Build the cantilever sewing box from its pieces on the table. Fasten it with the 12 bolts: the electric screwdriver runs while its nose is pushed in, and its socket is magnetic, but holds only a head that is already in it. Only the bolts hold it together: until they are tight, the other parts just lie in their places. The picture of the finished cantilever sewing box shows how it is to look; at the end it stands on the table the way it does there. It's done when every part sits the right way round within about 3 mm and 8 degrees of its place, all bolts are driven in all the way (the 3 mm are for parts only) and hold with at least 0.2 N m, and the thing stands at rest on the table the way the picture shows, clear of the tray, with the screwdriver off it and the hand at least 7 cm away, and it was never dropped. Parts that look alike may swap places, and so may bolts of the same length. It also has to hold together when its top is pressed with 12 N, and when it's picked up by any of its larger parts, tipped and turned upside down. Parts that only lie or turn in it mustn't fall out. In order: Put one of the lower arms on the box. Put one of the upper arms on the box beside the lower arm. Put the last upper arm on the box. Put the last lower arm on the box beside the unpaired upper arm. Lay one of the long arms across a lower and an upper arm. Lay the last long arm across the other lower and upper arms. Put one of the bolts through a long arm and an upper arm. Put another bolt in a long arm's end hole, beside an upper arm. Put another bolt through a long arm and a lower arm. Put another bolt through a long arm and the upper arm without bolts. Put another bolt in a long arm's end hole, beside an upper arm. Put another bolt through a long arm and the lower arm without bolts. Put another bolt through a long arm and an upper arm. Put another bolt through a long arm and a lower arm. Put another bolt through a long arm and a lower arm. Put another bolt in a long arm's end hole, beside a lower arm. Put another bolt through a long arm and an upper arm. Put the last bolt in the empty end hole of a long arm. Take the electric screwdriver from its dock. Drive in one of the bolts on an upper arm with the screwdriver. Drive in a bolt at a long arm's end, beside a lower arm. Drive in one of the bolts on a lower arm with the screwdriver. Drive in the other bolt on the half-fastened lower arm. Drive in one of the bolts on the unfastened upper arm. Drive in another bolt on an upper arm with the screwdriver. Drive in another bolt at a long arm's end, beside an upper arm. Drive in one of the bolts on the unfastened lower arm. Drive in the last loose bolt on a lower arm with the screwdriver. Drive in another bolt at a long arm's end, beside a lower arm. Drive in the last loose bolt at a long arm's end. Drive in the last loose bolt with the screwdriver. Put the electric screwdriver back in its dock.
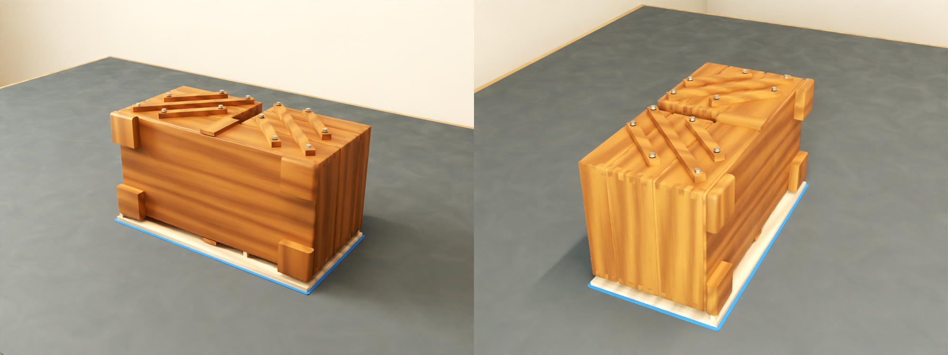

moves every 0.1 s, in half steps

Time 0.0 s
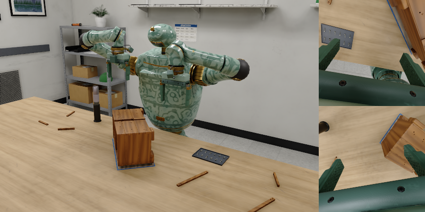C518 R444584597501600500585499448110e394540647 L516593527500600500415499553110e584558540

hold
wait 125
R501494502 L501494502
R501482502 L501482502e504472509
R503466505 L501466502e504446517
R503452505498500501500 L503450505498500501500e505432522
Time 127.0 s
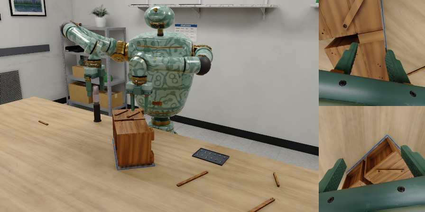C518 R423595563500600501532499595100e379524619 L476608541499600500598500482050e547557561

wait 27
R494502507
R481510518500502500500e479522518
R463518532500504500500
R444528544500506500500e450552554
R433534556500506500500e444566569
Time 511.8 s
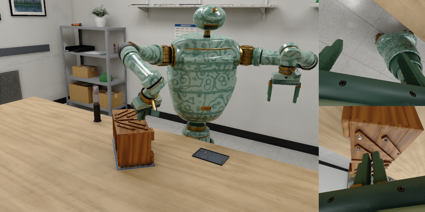C518 R478607513472583548417504445006e465543550 L639595544500600501402500518100e687556595

R446530485489524528500
R471528493494512515500
R490522498
R500512500
hold
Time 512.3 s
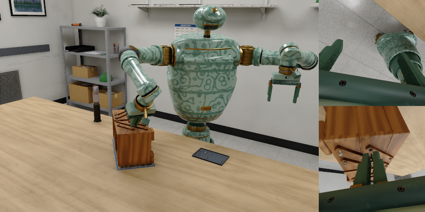C518 R473613511468582547413494451006e465547549 L639595544500600501402499518100e687556595

hold
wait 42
R500502502
R498506501
R496508499
R498506500
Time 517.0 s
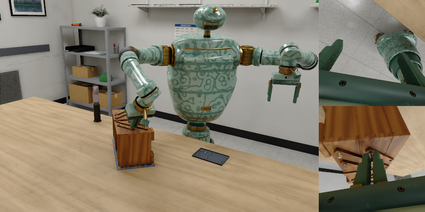C518 R473615511468582547413495451006e465548549 L639595544500600501402500518100e687556595

R500504500
R500504502
R500504502
R500504502
R500504502
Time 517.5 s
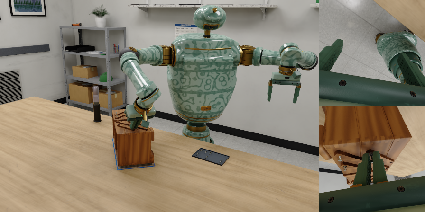C518 R473616511468582547413494451006e465549549 L639595544500600501402499518100e687556595

hold
hold
hold
hold
hold
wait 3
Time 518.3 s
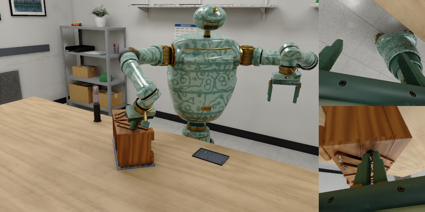C518 R473616511468582547413495451006e465549549 L639595544500600501402499518100e687556595

hold
hold
hold
hold
hold
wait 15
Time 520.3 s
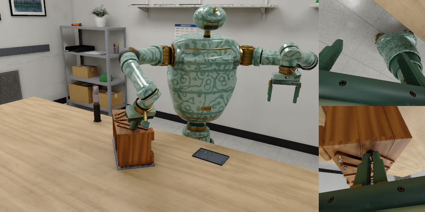C518 R473616511468582547413495451006e465549549 L639595544500600501402499518100e687556595

hold
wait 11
R498500500
hold
hold
R500502502500500502514
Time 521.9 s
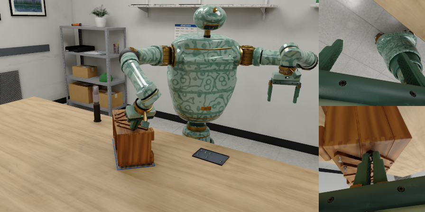C518 R473616511469582547413495451006e465549549 L639595544500600501402499518100e687556595

R500502502500500502508
hold
R500498500
R500496500
R503482495
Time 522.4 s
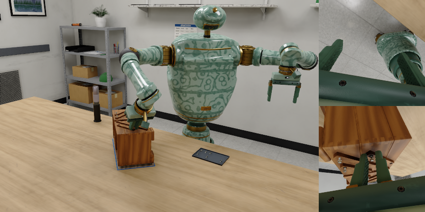C518 R473616511468582547413494452014e465549548 L639595544500600501402499518100e687556595

R513468491496500499500
R542466498485506503500
R570476509472514506504
R590488520463518508500
R601498524459520509500
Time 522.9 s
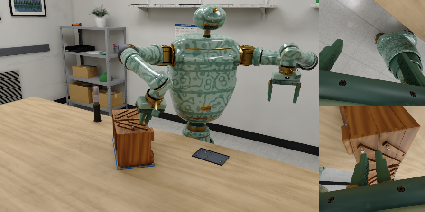C518 R486610512468588535410483461014e463546550 L639595544500600501402499518100e687556595

R605504527456522510500e499522498
R602504529456522510503
R600500530457522508500
R598498528457520508500
R596506527457520508500
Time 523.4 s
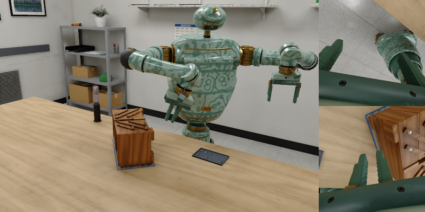C518 R513611519463593504407464490017e468550547 L639595544500600501402500518100e687556595

R594516527455522506500e566510473
R591532524454522501500e572510474
R586548521453522497503e580510476
R576566516452522495500e583514481
R567576514453520491500e584518485
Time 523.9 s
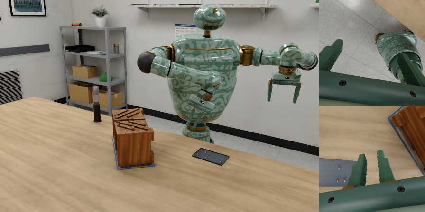C518 R536622524459587473409465524020e488552540 L639595544500600501402500518100e687556595

R559582512453518489500e587522490
R553584509456516487500e592526495
R552582506456516487500e602528504
R549578510458516488505e610532514
R541570510464514489500e602532520
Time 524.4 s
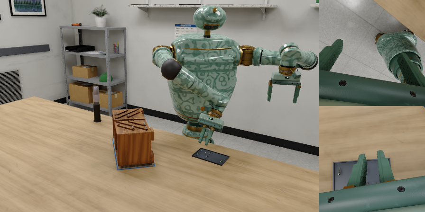C518 R551644527461575446413489548025e515560540 L639595544500600501402500518100e687556595

R533560510471510491497
R517546506483506494500
R505532503
R500516502
hold
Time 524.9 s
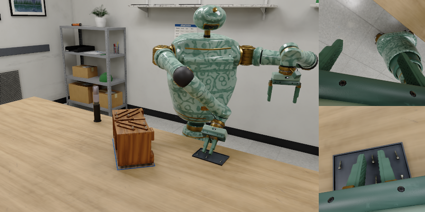C518 R556655528461568438415500553022e526568544 L639595544500600501402500518100e687556595

hold
hold
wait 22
R500504500500502502489
R500512498500504502500
R499518498500504500500
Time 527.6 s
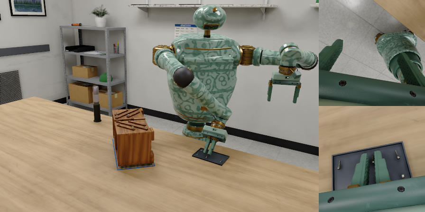C518 R556656528460568439416499554011e526569544 L639595544500600501402499518100e687556595

R499518498
R500512500
hold
R500506502500500500500
R498506500500500500489
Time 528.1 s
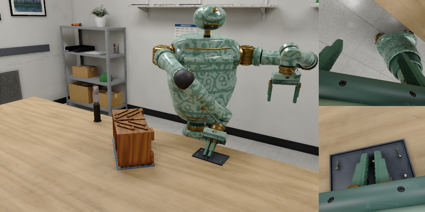C518 R556658527459568439417500555011e527571545 L639595544500600501402499518100e687556595

hold
hold
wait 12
R500502500
R498486500
R494466501504498499500
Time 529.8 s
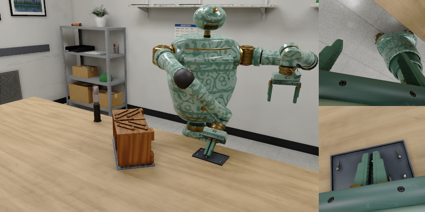C518 R556656527459568439416499555006e526570545 L639595544500600501402499518100e687556595

R477444503516494502500
R456432504529490507500
R442426502537486509500
R437424503539484507500
R437422505541484508500
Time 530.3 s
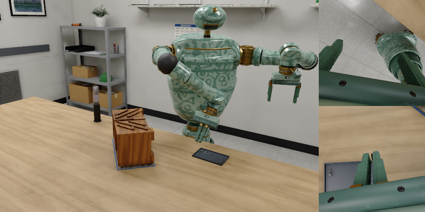C518 R543638528462581455411481542006e508553539 L639595544500600501402499518100e687556595

R437422507543484508500
R436422509543482508500
R434420511543482508500
R435420507541484508500
R433418504541484508500
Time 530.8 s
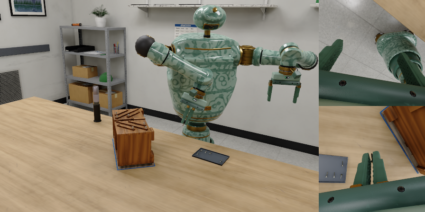C518 R526617530461591482408464516006e484535544 L639595544500600501402499518100e687556595

R435418505544482506500
R434422509544482504500
R424440508544480498500
R410462507545478492500
R400486507544480488500e423514539
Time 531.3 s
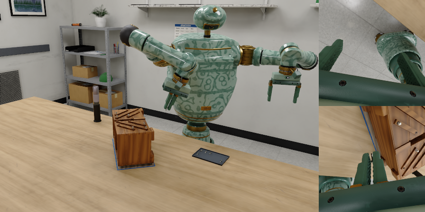C518 R505601532464593511407466484006e466525555 L639595544500600501402499518100e687556595

R398506506542480487500e424540533
R398518504540480487500e434554527
R400522505540480487500e445554524
R400524507540480487500e458546521
R404524508538482489500e472536516
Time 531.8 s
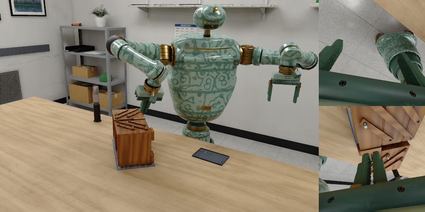C518 R479606533472588539410489459006e449537563 L639595544500600501402500518100e687555596

R417526505531484489500
R436528503525488492500
R464526504515492497500e499520496
R487526503
R498516500
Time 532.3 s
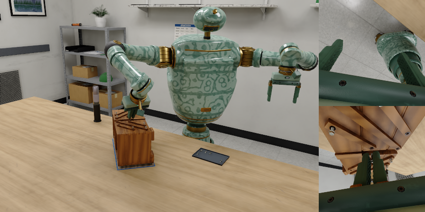C518 R468613533473582550413500451006e447543563 L639595544500600501402499518100e687556595

hold
hold
R500500502
hold
hold
hold
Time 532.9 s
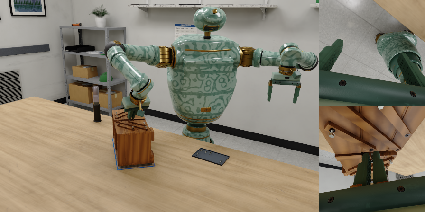C518 R468613533473582550413500451006e447543563 L639595544500600501402499518100e687556595

hold
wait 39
R500502500
R499504498
R499506498e498512500
R500506500
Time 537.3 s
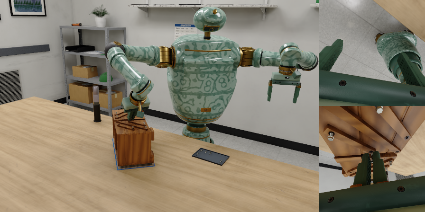C518 R468614533472582550413500451006e447545563 L639595544500600501402499518100e687556595

R500506500
R500504500
R500504502
R500504502
R500504502
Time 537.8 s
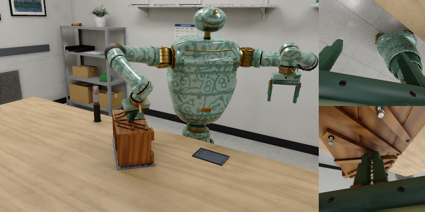C518 R467616533472582550413500451006e447546563 L639595544500600501402499518100e687557595

hold
hold
hold
hold
hold
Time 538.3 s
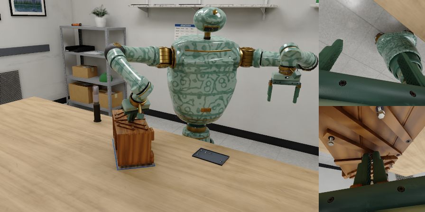C518 R467616533473582550413500451006e447546563 L639595544500600501402499518100e687557595

hold
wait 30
R500500500
hold
R500500500500500498515
R500500500500500498508
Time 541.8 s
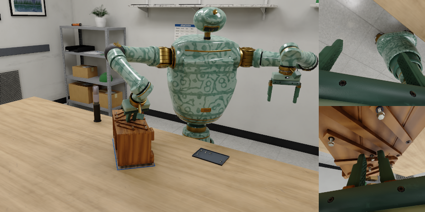C518 R468616533473582550413501451021e447546563 L639595544500600501402499518100e687557595

hold
hold
hold
R503488497
R506472491
